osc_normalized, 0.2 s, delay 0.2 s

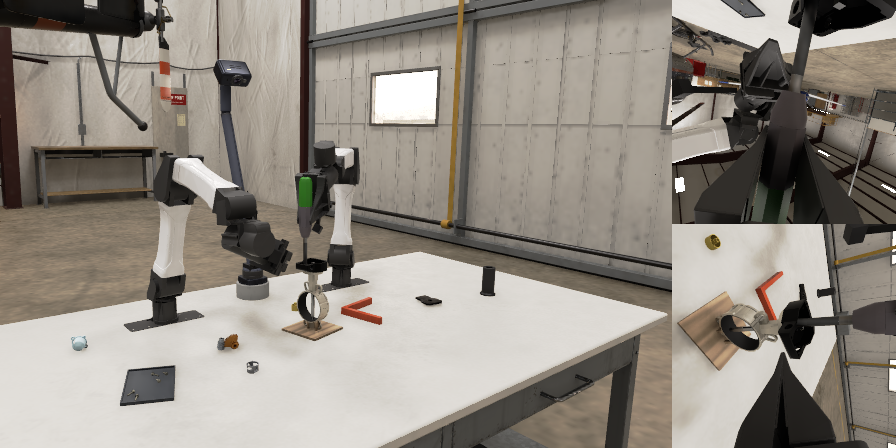R 342 -111 195, -7 89 -46, 4 46 89, 0. L 332 -38 286, 52 -79 -31, 83 55 0, 30. Camera 1438 -815 511, -77 61 -17, 62 79 2

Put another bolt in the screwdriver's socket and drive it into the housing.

[0.016, 0.090, 0.030, 0.067, -0.103, -0.069, 1.00, -0.001, 0.001, -0.010, -0.005, -0.004, -0.001, 0.46]
